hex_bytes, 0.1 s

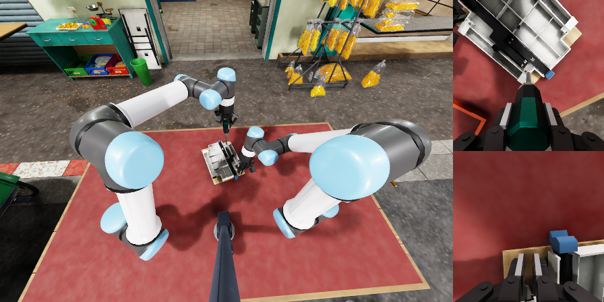R 90 818 413, -18 95 -24, -90 -26 -34, 9. L -1 625 608, -1 100 -3, -90 1 44, 33. Camera 852, 0 83 56, 100 0 0

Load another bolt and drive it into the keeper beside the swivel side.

800800800800800800E2B800800800800800800FF3
